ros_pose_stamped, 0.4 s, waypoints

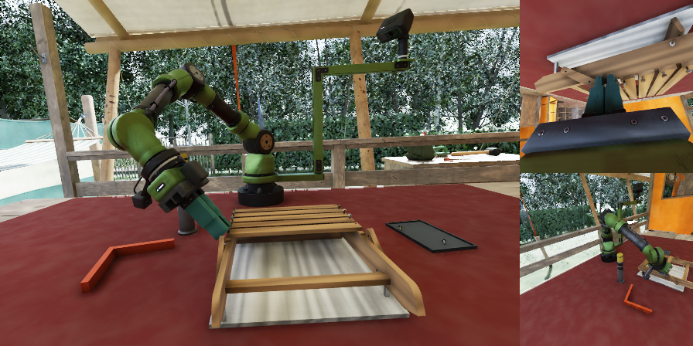R 479 -51 90, 7 64 -76, -99 11 0, 6. Camera 864 39 243, -99 -4 -16, -4 100 -5
pose: {position: {x: 0.4792, y: -0.0508, z: 0.0898}, orientation: {x: -0.624, y: 0.701, z: 0.231, w: 0.258}}
gripper: {position: 0.0061}

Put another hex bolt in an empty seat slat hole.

pose: {position: {x: 0.4792, y: -0.0508, z: 0.0888}, orientation: {x: -0.624, y: 0.701, z: 0.231, w: 0.258}}
gripper: {position: 0.0211}
